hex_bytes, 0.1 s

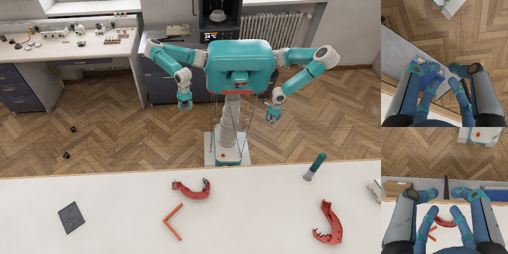R -63 869 936, -1 100 1, 76 1 -65, 30, tips 0 -22 123, 22 0 124, 0 22 123, -23 0 124. L 493 1061 994, 4 100 -1, 7 1 100, 23, tips 0 18 123, 18 0 123, 0 -18 123, -18 0 123. Base. Camera 1930, -3 74 67, 100 4 0

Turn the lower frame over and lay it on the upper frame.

8147B580A80380183EC248008008008008008008008008008008008008207D38038097F8847D1980080080080080080080080080080080080080B7F1842
